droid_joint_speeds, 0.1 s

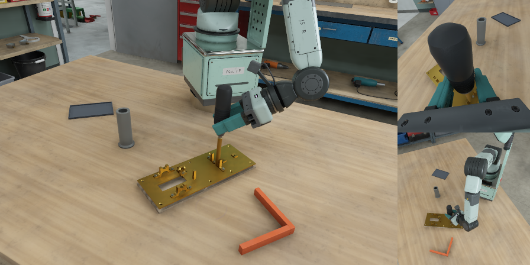R joints -87 58 9 99 -60 76 -20, 147 393 148, 79 -32 -53, -36 -93 1, 41. Camera 400 960 506, -28 -80 -53, -95 31 4

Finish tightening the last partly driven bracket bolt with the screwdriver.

[0.01, -0.12, 0.01, 0.05, 0.03, 0.04, -0.06, 0.99]
